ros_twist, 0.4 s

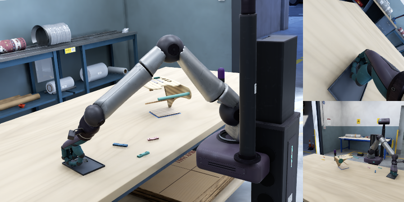R 496 446 3, 0 0 -100, 99 16 0, 0, tips 17 39 107, 19 52 109, 7 44 68, -10 41 61, -21 40 55. Base. Camera -559 1277 622, 60 -75 -28, -79 -61 -6

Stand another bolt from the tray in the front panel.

twist: {linear: {x: 0.000, y: -0.001, z: 0.042}, angular: {x: 0.00, y: 0.00, z: 0.00}}
gripper: {position: 0.000}
thumb: {thumb_x: 0.000, thumb_y: 0.005, thumb_z: -0.002}
index: {index_x: 0.003, index_y: -0.007, index_z: -0.007}
middle: {middle_x: 0.000, middle_y: 0.000, middle_z: -0.004}
ring: {ring_x: 0.000, ring_y: 0.002, ring_z: -0.004}
little: {little_x: 0.000, little_y: 0.000, little_z: 0.000}
cmd_vel: {linear: {x: 0.000, y: 0.000}, angular: {z: 0.000}}
